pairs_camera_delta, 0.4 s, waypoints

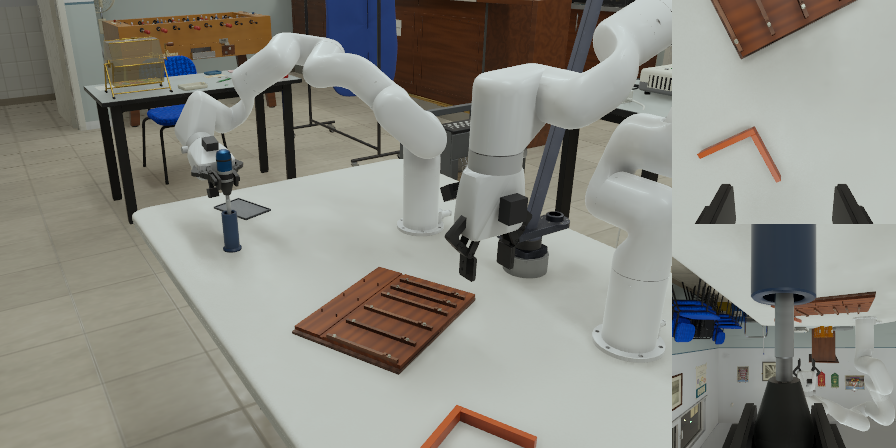R -272 -112 1584, 49 55 -67, 86 -22 46, 37. L 230 56 985, 2 91 40, 88 -21 43, 66. Camera 688, -3 -92 -39

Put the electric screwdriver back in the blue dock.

R: position x=+0 y=+9 z=+5 grip=-37 | L: position x=+0 y=+0 z=+0 rotation rx=+0.0 ry=+0.0 rz=+0.0
